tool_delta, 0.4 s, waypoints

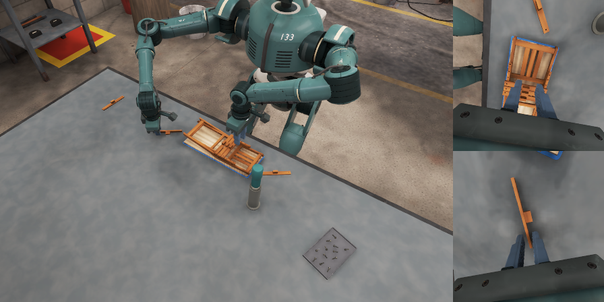R -282 925 900, -1 97 26, 3 26 -97, 16. L 49 833 768, 0 100 0, -57 0 -82, 26. Base. Camera 1704, 0 76 65, 100 0 0

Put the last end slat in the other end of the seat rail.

R500500500500500500486 L500500500500500500500 B500500500
